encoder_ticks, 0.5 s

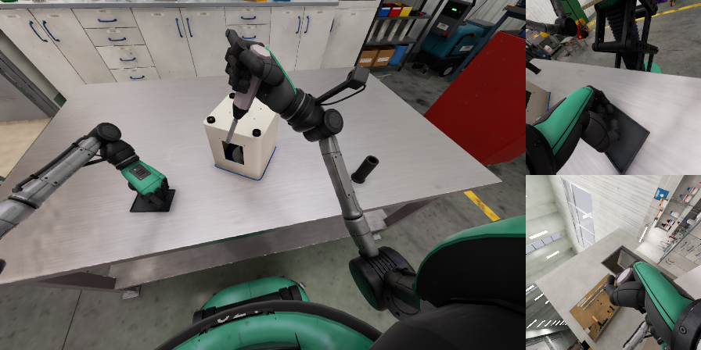R joints 17 12 -8 121 112 -42 19, 434 -23 403, -27 89 36, 92 13 37, 0, tips 36 65 102, 20 36 70, 5 35 71, -9 30 68, -21 28 67. L joints 56 39 -53 70 91 -106 -100, 449 241 9, -15 12 -98, 63 77 0, 4, tips 17 -33 107, 18 -61 108, 6 -43 74, -10 -40 66, -22 -39 59. Torso joints 228. Base. Camera 139 -18 509, 57 -15 -81, -22 -98 3
2247,2181,1954,3425,3321,1573,2260,0,36,65,102,20,36,70,5,35,71,-9,30,68,-21,28,67,2688,2491,1447,2846,3087,843,908,4,17,-33,107,18,-61,108,6,-43,74,-10,-40,66,-22,-39,59,228,0,0,2048

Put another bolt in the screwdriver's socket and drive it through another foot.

2248,2183,1953,3426,3319,1573,2261,0,34,72,98,22,42,52,5,42,56,-11,40,49,-23,40,47,2697,2472,1433,2827,3072,832,874,3,17,-34,107,19,-61,108,7,-43,74,-10,-39,65,-21,-40,60,228,0,0,2048
